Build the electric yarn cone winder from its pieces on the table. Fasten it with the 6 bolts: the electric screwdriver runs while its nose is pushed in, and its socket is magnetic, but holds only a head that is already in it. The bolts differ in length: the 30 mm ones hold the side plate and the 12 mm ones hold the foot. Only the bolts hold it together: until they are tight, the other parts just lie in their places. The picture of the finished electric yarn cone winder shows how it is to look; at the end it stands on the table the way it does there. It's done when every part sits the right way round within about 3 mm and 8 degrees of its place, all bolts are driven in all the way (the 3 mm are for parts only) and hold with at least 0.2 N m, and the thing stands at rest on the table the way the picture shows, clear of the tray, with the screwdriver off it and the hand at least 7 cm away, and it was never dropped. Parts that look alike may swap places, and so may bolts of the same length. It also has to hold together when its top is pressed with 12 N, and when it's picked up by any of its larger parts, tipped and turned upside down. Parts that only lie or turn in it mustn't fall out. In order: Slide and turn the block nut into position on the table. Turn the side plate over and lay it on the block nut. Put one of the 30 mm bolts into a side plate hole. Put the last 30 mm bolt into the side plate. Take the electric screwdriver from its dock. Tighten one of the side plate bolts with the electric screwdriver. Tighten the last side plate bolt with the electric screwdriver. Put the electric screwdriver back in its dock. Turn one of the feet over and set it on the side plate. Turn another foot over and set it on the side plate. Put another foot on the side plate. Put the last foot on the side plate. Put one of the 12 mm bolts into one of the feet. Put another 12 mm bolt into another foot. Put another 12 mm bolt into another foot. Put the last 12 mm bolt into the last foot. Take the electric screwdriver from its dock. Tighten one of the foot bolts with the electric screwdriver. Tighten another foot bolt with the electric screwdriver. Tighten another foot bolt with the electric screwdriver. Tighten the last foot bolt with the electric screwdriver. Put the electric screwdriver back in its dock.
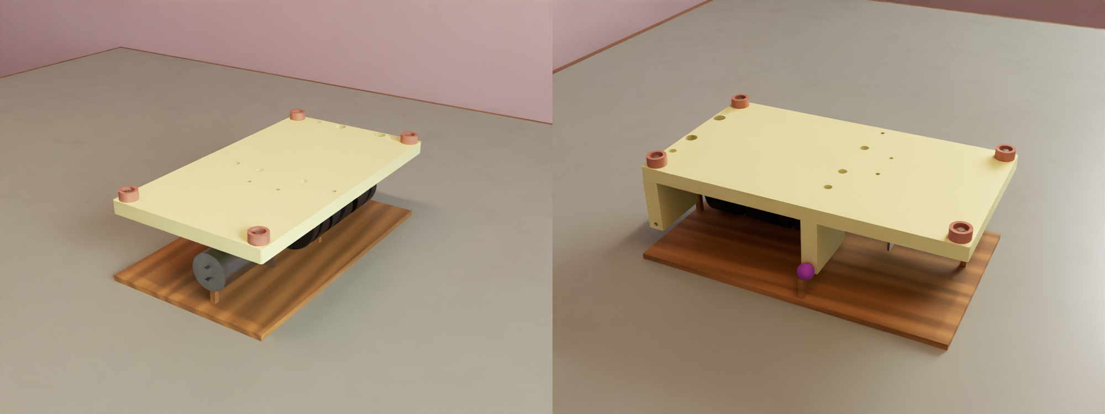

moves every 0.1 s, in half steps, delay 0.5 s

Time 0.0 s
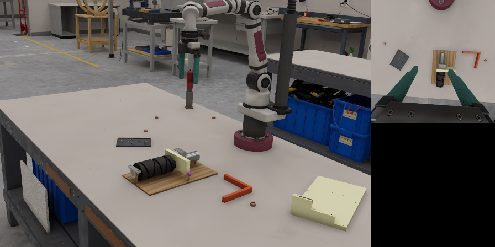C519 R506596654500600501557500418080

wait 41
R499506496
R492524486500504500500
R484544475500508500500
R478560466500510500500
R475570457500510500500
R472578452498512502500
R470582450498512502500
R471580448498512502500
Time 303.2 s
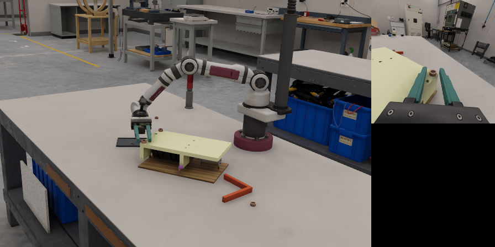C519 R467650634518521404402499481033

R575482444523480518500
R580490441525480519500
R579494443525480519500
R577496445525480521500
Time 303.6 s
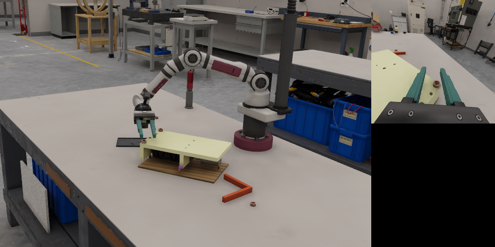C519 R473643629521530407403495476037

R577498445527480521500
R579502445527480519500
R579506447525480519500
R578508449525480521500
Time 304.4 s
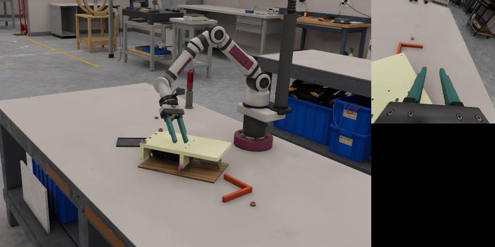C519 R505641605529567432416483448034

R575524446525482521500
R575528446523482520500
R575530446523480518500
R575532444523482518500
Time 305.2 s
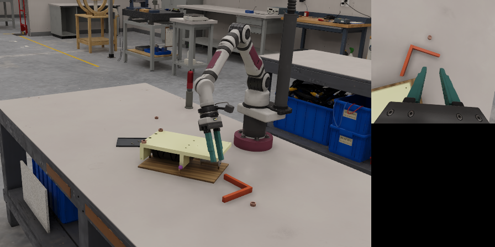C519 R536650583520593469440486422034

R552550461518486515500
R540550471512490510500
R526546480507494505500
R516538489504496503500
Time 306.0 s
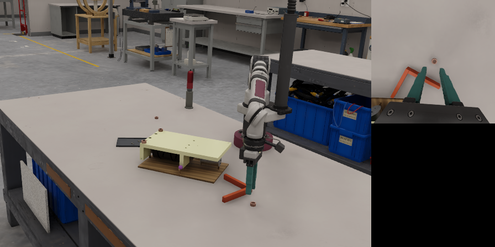C519 R559668566501600500459500409034

hold
hold
R500506500
R500514500
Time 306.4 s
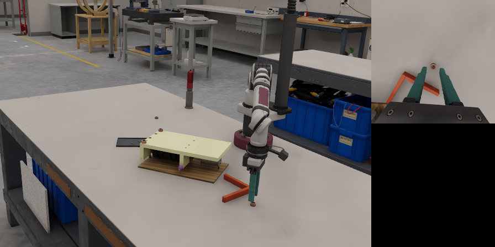C519 R560671565500600500460500408034

R502520498
R505522497
R505520497
R502516498
hold
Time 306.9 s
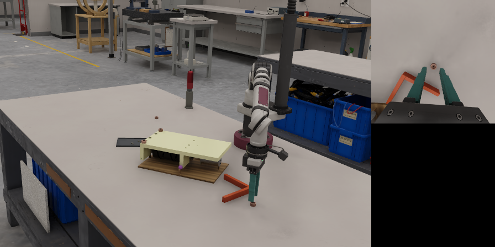C519 R560672565500600500460500408034

R500504500
hold
hold
R500500500500500500466
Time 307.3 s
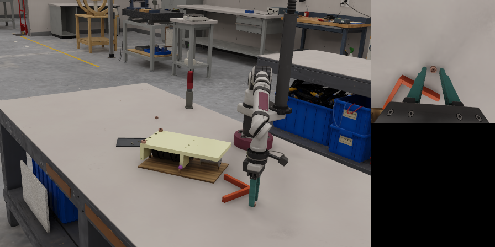C519 R561676564500600500460500408034

hold
hold
hold
hold
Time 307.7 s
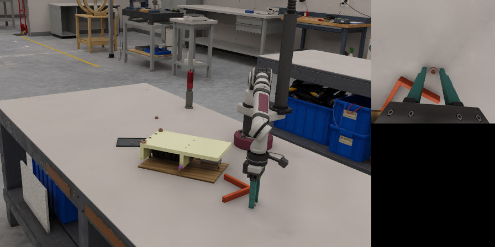C519 R561677564500600500460500408034

hold
hold
hold
hold
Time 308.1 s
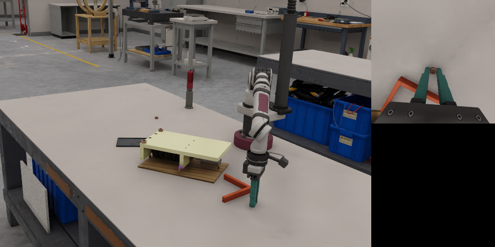C519 R561677564500600500460500408018

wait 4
R500498500
R497484504500498500500
R495468507500496502500
R487452518500490500500
R478442533502484500500
R467436549502476500500
R458438562504468501500
R457442571504464501500
R454446575504462501500
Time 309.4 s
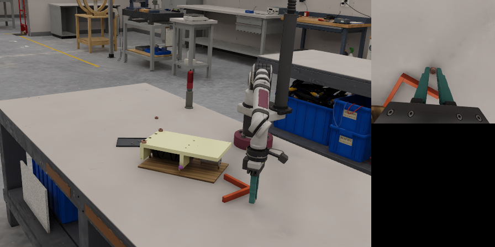C519 R560671566500600499463499407018

R452452577504462501500
R449460578504460501500
R450468576504460501500
R448474574504462501500
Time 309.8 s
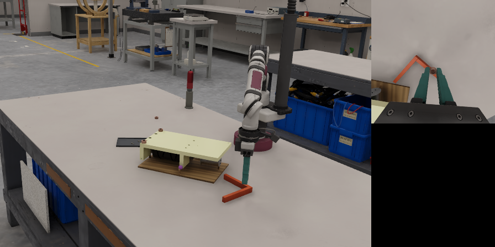C519 R552658578500600499483499401018

R453486567502466500500
R459496560502468500500
R469508547502476502500
R478516533502484502500
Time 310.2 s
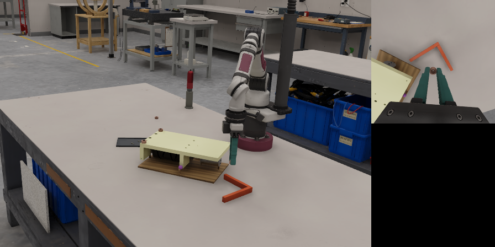C519 R542649593500600499511499401018

R487522518502490500500
R493520507
R498514502
hold
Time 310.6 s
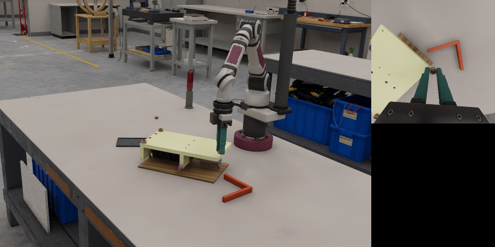C519 R534648605500600499533499405018

hold
hold
hold
hold
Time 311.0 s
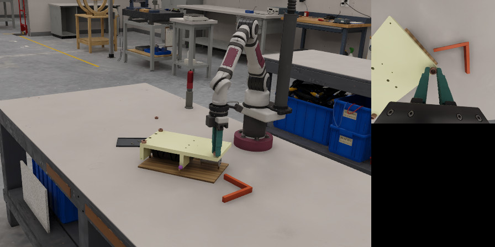C519 R532652608500600500537500407018

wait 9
R500502500
R500504500
hold
R500502500
hold
hold
hold
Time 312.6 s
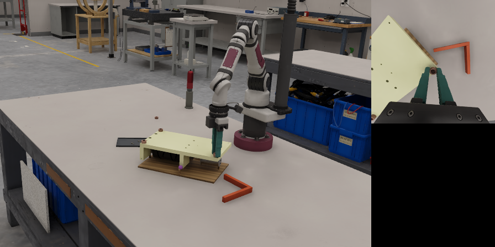C519 R532653608500600500537500407018

hold
hold
R500500500500500500515
R500500500500500500514
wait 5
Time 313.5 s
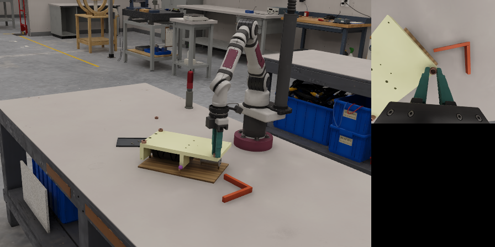C519 R532653608500600500537500407025

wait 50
R500496502
R497486508500502500500
R493476517500504500505
R485472536500506500500
R478472555500508500500
R470482576502512500497
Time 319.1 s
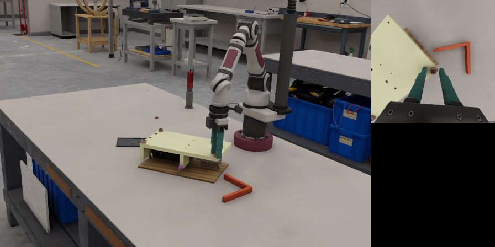C519 R532653608500600500537500407032

R465490591502516500500
R462496601502518500500
R461498605502516500500
R461502607502516500500
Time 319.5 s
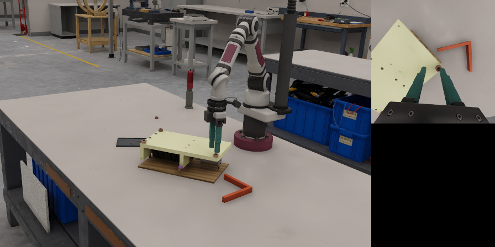C519 R530647615500600499533499406037

R461506607504518501500
R461508607504518501500
R461508607504518501500
R463506605504518501500
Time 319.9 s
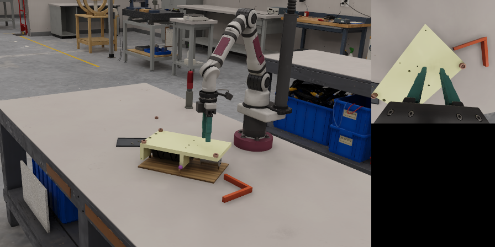C519 R522646634500600499522499402034

R465506605504518501500
R465506605504516501500
R465506605504516501500
R463508605504518501500
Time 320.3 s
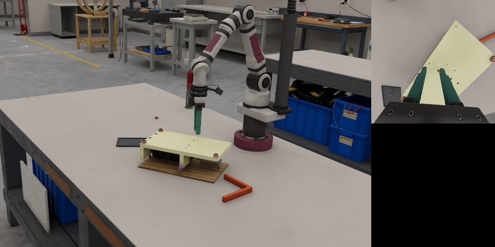C519 R514647656500600498510498400034

R461508603504518501500
R459508604504518503500
R459508604504516501500
R461510607504516501500
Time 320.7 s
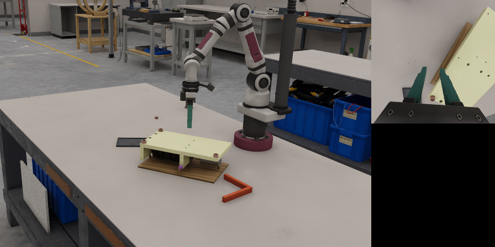C519 R508648677501600498497498400034

R462514607504518501500
R462516607504518501500
R463516605504516501500
R463518603504516501500
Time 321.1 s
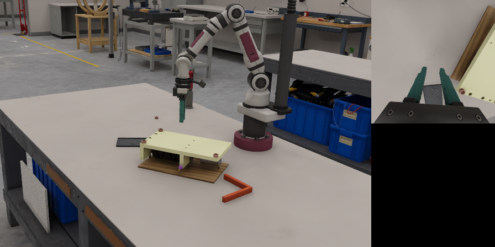C519 R500650698500600498485498401034

R463518603504518501500
R461518605504518503500
R459518606504518503500
R459518606504516501500
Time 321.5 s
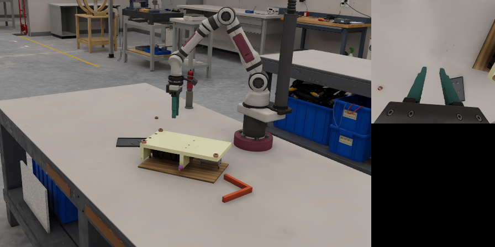C519 R492653720501600498473499404034

R461520605502516500500
R461522607502516502500
R459522606504518503500
R459524604504518501500
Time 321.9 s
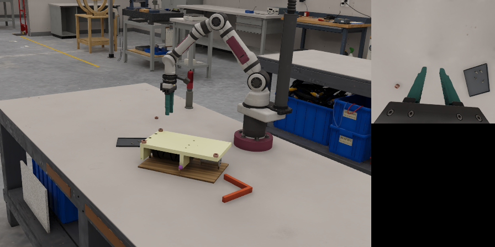C519 R484656741500600499461499408034

R464528597504516501500
R471534580502512502500
R477538561502510502500
R485536540
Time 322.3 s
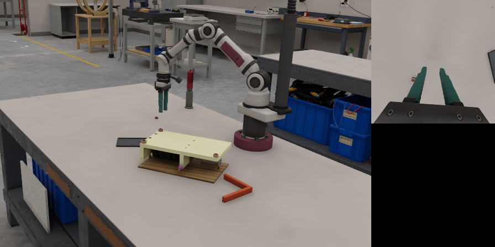C519 R476660762501600499451499413034

R492530523504504503500
R496518511
hold
hold
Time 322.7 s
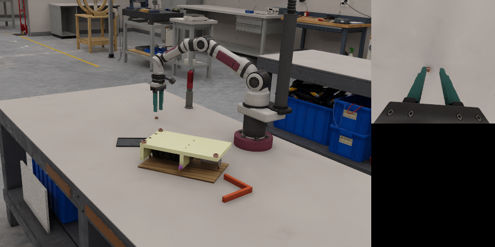C519 R471667778501600498443499418034

hold
hold
R500502500
R500508500
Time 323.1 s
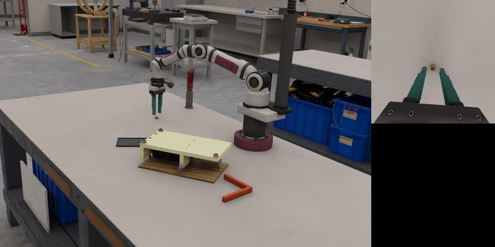C519 R470671781500600500441500419034

R500516500
R498520502
R498522502
R498520502
R500514500
hold
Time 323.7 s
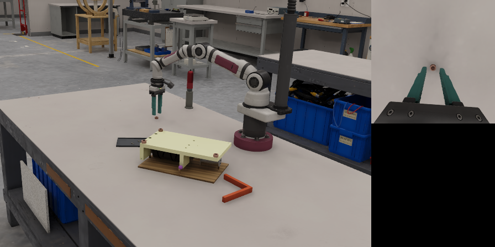C519 R470672781500600500441500419034

hold
hold
hold
R500500500500500500466
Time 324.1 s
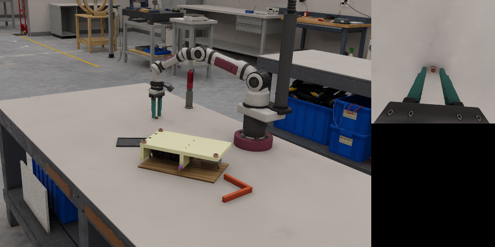C519 R469676782500600500441500419034

hold
hold
hold
hold
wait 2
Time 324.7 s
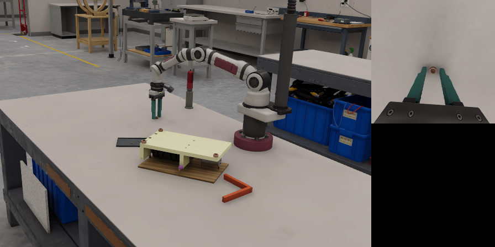C519 R469676782500600500441500419027

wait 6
R500496498
R503482494500498500500
R509468485500494500500
R517460471500490498500
R529462452498484498500
R538464434498478498500
